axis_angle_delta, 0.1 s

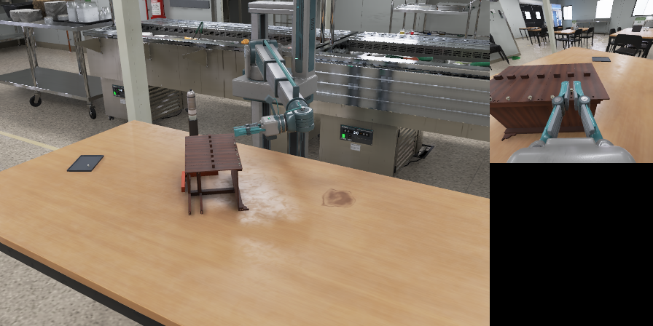R 855 381 190, 62 -78 -12, -78 -62 0, 7. Base. Camera 2160 1266 763, -76 -50 -40, -54 84 -3

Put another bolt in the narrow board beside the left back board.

position: 0.4 -0.4 -1.0; rotation: -0.68 -0.57 0.47 0.3; gripper: 0.7
